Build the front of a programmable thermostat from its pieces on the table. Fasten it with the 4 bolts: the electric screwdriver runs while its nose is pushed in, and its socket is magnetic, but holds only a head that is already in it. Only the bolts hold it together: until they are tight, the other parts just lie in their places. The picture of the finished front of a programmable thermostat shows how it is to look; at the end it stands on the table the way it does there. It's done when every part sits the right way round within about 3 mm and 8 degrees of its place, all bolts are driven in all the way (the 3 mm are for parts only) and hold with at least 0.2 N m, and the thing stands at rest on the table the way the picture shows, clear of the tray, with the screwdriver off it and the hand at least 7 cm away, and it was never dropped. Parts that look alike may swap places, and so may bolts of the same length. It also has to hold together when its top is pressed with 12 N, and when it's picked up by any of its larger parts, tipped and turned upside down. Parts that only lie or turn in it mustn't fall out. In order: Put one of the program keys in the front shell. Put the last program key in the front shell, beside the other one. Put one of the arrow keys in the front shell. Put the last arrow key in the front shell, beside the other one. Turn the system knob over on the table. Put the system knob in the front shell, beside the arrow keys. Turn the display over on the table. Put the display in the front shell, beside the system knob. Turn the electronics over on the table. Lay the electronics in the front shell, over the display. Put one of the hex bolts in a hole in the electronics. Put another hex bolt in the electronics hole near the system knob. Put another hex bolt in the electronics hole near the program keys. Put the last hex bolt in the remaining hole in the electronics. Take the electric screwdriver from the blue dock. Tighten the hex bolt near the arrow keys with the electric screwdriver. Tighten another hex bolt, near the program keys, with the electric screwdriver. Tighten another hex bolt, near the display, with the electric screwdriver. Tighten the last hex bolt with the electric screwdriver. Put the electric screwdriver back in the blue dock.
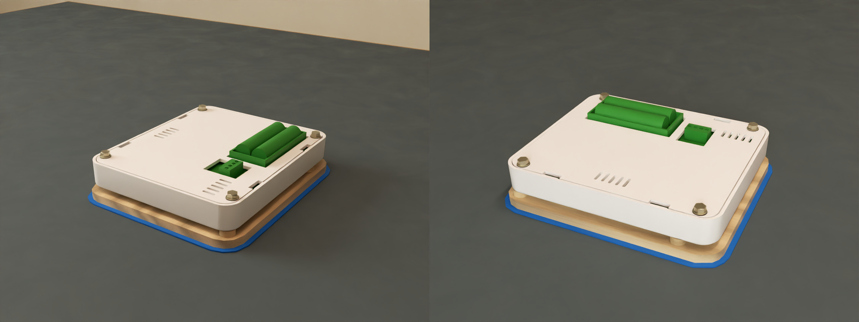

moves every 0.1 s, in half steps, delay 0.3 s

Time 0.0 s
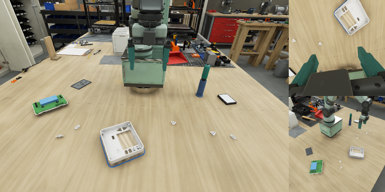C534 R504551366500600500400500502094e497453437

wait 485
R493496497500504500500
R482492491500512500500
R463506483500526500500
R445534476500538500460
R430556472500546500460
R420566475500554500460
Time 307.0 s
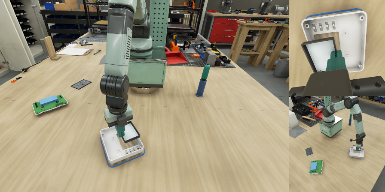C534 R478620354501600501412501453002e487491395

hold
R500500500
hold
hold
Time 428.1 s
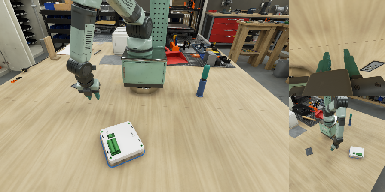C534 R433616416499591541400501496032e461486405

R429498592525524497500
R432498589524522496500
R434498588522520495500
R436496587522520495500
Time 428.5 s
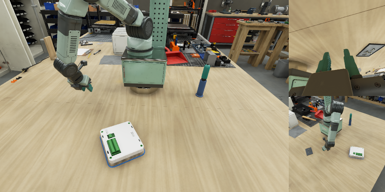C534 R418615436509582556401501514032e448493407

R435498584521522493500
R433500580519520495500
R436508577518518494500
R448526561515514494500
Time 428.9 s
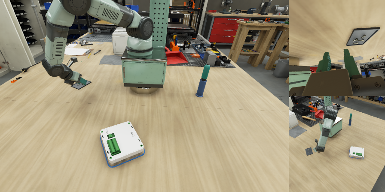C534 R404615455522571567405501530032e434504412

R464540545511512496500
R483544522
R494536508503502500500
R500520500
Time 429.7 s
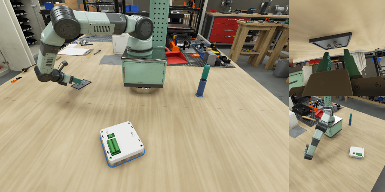C534 R389624473538558572411501546032e418526423

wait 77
R500502500500500500495
R499512502500502500500
R499518502500504500500
R499518502500504500495
R499514502
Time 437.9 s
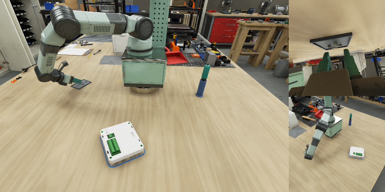C534 R389624473537559572411500546032e418526422

R499512502500502500495
R500510500
R500506500500500500496
R500502500
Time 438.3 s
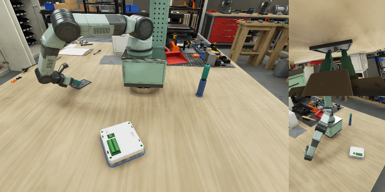C534 R389628473539559571412500548022e417530424

hold
R500498500500500500496
hold
R500500500500500500497
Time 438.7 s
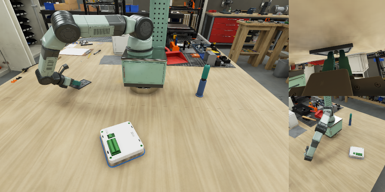C534 R389629473539558571412500548013e416531424

hold
R500496500
R500484500
R500476500
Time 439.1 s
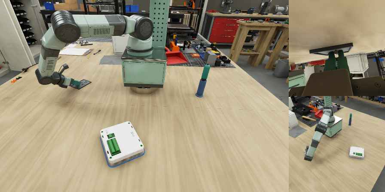C534 R389629473539558571412500548008e416531424

R500474500
R500478500
hold
hold
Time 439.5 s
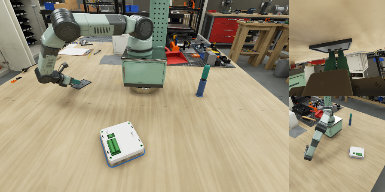C534 R389626473539559571412500548008e417528424

R500500500
hold
hold
hold
hold
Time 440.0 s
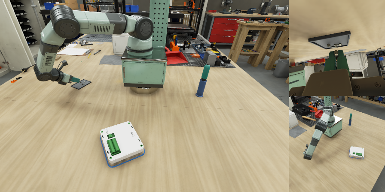C534 R389624473539558571412500548008e417526424

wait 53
R500496500
R502480497499500502500
R506460489496500502500
R521450471492502504500
R537450450487504507500
R553468430481506511500
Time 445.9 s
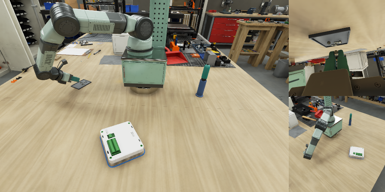C534 R389621473539559571412500548008e417524423

R565488416477506512500
R574500408476508514500e554434474
R574504411475508516500
R574506411473508517500
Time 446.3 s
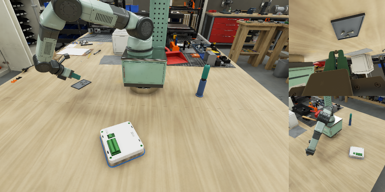C534 R398612461537569562414500551008e424509421

R572508414475508516500
R572508409473508517500
R570504410473508517500
R572502409472508519500
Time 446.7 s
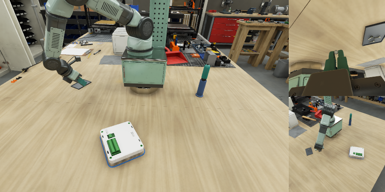C534 R414613442530583546417500555008e435495416

R573502412472510519500
R573500412471510520500
R570500415471508523500
R575500419471508523500
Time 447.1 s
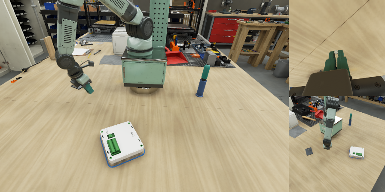C534 R429615423520594528420500560008e446485415

R581500424473508522500
R587498429473510522500
R591496432471510523500
R590498436473508524500
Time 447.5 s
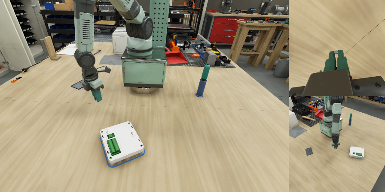C534 R445615406505600507424499565008e458478414

R593500438474508526500
R593500441476508524500
R590500442476508524500e605518468
R580504448478506521500
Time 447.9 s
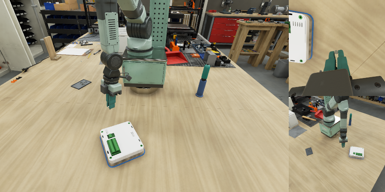C534 R463614392488598488429500570008e471475410

R571512457482506519500
R544524474488504511500
R520532488493502505500
R505524497
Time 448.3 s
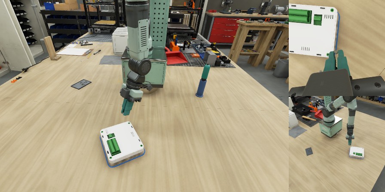C534 R482615380471592473433500574008e492479403

hold
hold
hold
R500500500
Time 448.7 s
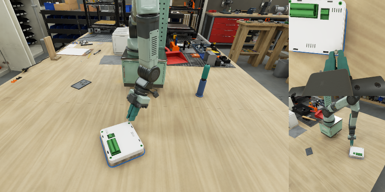C534 R486620378466589470434500575008e500486398

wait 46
R501502498
R504506498
R503508500
hold
R500504500
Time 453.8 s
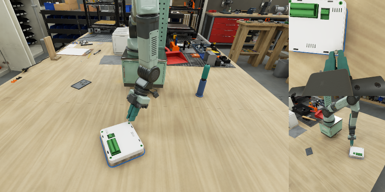C534 R486620378467589470434500575008e500486398

R501504498
R500504500
R499504502
R499504502
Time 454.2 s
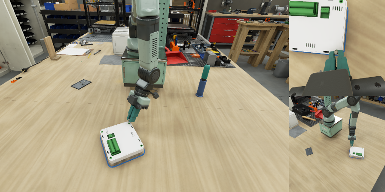C534 R486621377467589470434500575008e500487397

R502504501
R503506500
R501510498
R500508500
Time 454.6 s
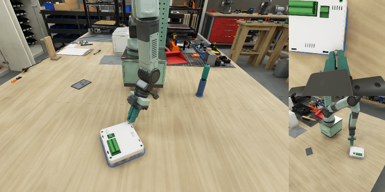C534 R486622378467589470434500575008e500488397

hold
hold
hold
hold
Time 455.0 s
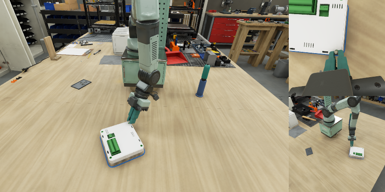C534 R486624378467589470434500575008e500490396

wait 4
R500500500502500501507
hold
R500500500500500500500
hold
hold
hold
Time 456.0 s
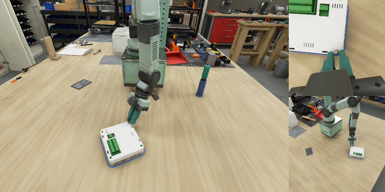C534 R486624378466589471434499575015e501490396

hold
hold
hold
hold
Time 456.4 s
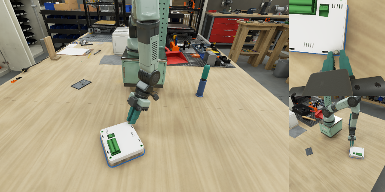C534 R486624378466589471434500575015e500490396

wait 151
R502494501
R505488504
R505486504
R505486504
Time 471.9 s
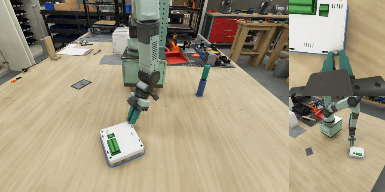C534 R486624378466589471434500575015e500490396

R498480506501500498500
R488472508504500495517
R464476520507500491500
R438488535515500484500
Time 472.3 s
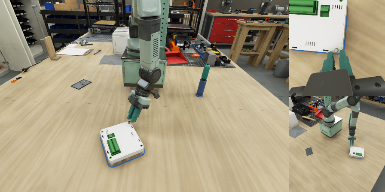C534 R487621378466589471434500575015e501487397

R417496546520500478500
R409498550522500476500
R404500556523502475500
R408502560523500475500
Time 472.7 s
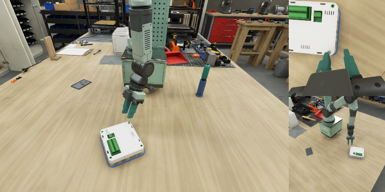C534 R480617383472593476434500575032e492481402

R409502566523500475500
R416502566523500475500
R415502571524502473500
R418502570523502475500
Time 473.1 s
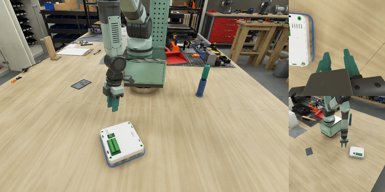C534 R461617394490599492434500575032e469477409

R422500576523500475500
R427498582523500475500
R428498586524500473500
R431496586523500475500
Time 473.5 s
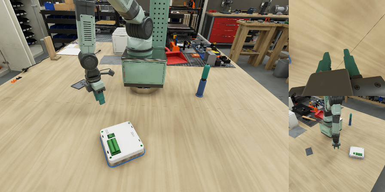C534 R443617409509599508435500576032e454479414

R433496590523500475500e446544510
R436498592523500475500
R438500594522500476500
R438498597522500476500
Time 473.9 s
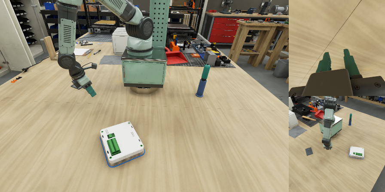C534 R428616426528593524434500575032e442486418

R438494597522500476500
R438492597520500478500
R441496593520500478500
R444502589520500478500
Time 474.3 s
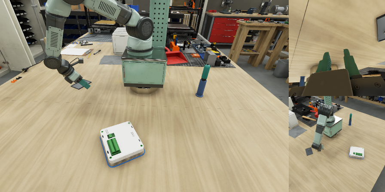C534 R414616446544582537435501576032e429497422

R452516577518500481500
R460532563514500486500
R476542540509500492500
R491544518
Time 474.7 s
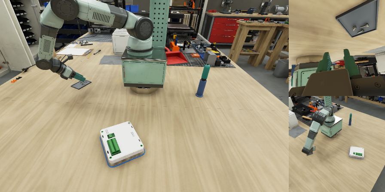C534 R402615466557567548435501576032e418511429

R499532504501500498500
R502514501
hold
hold
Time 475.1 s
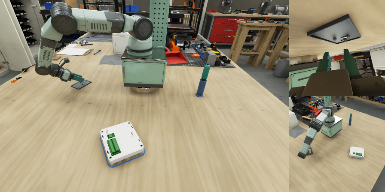C534 R396622475562559552435500576032e411525434

hold
hold
hold
hold
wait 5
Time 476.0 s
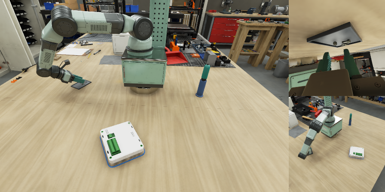C534 R396624475562559552435500576032e411527434

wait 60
R500502500500500500495
R500510500500502500500
R501516498500506500500
R501518498500506500495
R498516499499504502495
R498514499499502502495
R500510500500502500495
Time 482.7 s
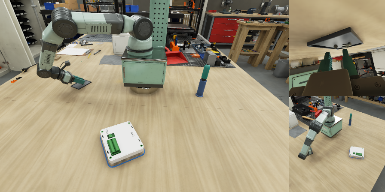C534 R396626475563558551437500578025e410529435

R500506500500500500495
R499502502500500500496
hold
hold
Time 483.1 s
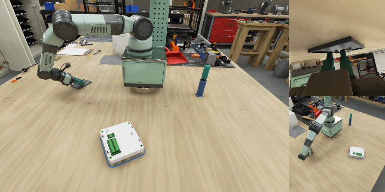C534 R396629475564559550439500579015e410531436

R500500500500500500496
hold
R500500500500500500497
hold
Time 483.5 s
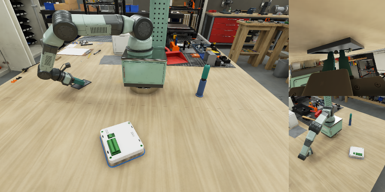C534 R396629475564559550438500579013e410532436

R500498500
R501488498
R501476498
R500472500
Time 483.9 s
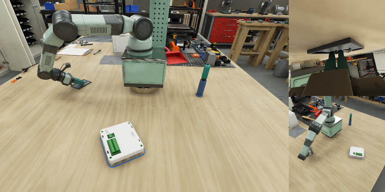C534 R396629475564559550438500579008e410532436

R500476500
R500486500
hold
R500500500
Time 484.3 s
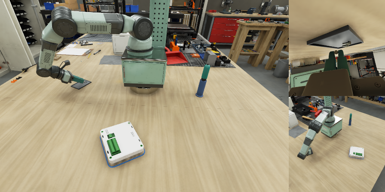C534 R396625475564559550438500579008e410528436

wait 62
R500494500
R501476496499498502500
R501458486498492503500
R503448464493480509500
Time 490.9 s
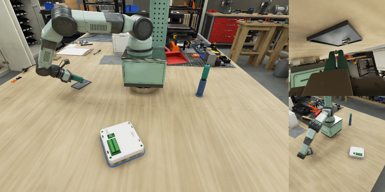C534 R396624475564559550438500579008e410527435

R508452442486468514500
R512472420478458518500
R516490403473448522500
R519500393468442521500
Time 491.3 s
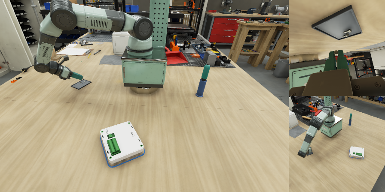C534 R396616471558562552433500574008e414517432

R522500389466442517500
R526504385464442513500
R528506384463442508500
R536506388462444506500
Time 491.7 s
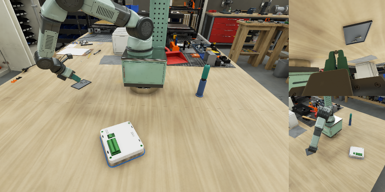C534 R400613453529579554411500546008e429499421

R542504390463444501500
R549504391463444496500
R554504394462446493500
R558502395463444488500
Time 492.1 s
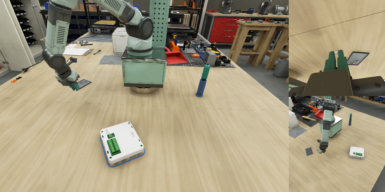C534 R406614428502593537400500505008e441487417

R561500398466444485500
R565500403468446482500
R573498402468446479500
R578498406472446478500
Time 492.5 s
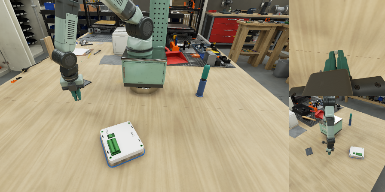C534 R417614406497599511407501464008e444481421

R582498407474448474500
R582500414478450473500
R581502418481450469500
R573508428484454472500
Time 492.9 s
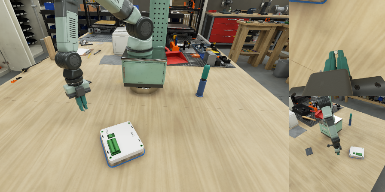C534 R432614385510599490428500430008e436483427

R562516442489462476500e468574482
R539526464494478485500
R521532483496490492500
R505522497
